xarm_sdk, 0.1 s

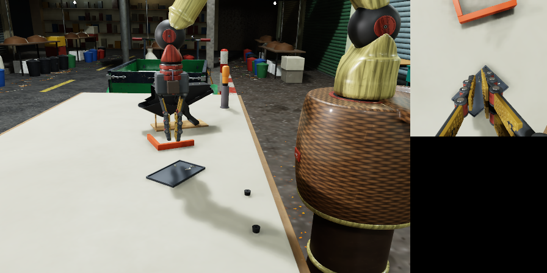R 579 28 96, -1 -1 -100, -97 -24 1, 12. Base. Camera 461 969 400, 2 -95 -31, -100 -3 1
arm.set_servo_cartesian([579.2, 28.3, 95.5, 179.5, -0.3, -76.4])
arm.set_gripper_position(77)
base.move(0.0, 0.0, 0.0)

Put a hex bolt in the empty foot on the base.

arm.set_servo_cartesian([567.9, 66.8, 70.5, 179.5, 0.1, -74.7])
base.move(0.0, 0.1, 0.0)
